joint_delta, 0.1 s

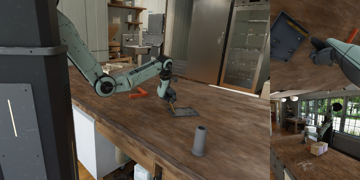R joints 65 26 84 14 -91 -159, 386 -590 31, 32 -75 -58, 17 65 -74, 0, tips 44 76 123, 27 49 78, 7 48 77, -13 45 71. Torso joints 569. Base. Camera -622 -312 425, 95 -3 -32, -3 -100 2

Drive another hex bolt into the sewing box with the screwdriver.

R502501499500497498500t499502499i501507493m500508494r500504496
